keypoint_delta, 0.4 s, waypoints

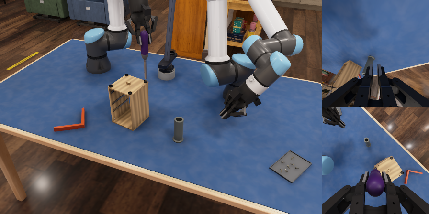R -65 450 1071, 14 94 -32, -92 1 -40, 31. L 260 688 895, -53 84 6, 25 23 -94, 10. Camera 845, 0 59 81, 100 0 0

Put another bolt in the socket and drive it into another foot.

R500499500491500496509500504 L611529464551518471534523465
